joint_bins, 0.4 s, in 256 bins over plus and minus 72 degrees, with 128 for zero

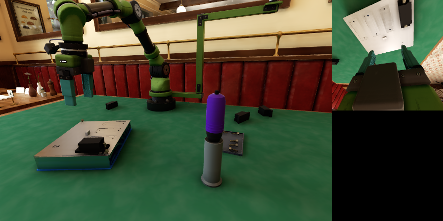R joints 9 34 14 74 -41 88 -124, 496 -28 177, 0 -12 -99, 96 27 -4, 75. Camera 831 410 283, -86 -40 -31, -40 91 -4

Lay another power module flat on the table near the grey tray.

131 106 120 145 119 126 138 204
